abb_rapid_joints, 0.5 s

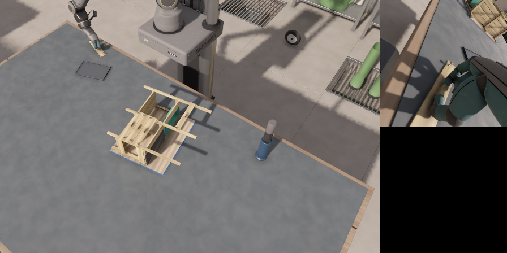R joints 49 67 -25 79 -131 -77 14, 264 -320 1, 0 1 -100, 32 95 1, 6, tips 15 26 90, 15 53 91, 5 38 54. Torso joints 571. Base. Camera 1042 854 1138, -48 -35 -81, -60 80 1
MoveAbsJ [49.3,67.4,-24.7,79.3,-131.5,-76.8,14.1], vmax, fine, tool0;
g_MoveTo 6.4;
Set_thumb [14.6,26.3,89.7];
Set_index [14.8,53.0,91.0];
Set_middle [5.2,37.6,53.9];
Set_torso [571.0];
Set_base [0.0,0.0,0.0];

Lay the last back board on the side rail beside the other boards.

MoveAbsJ [49.1,66.2,-25.1,80.0,-131.8,-77.4,14.2], vmax, fine, tool0;
g_MoveTo 0.0;
Set_thumb [15.6,31.3,87.7];
Set_index [15.8,48.9,89.0];
Set_middle [5.2,37.6,53.1];
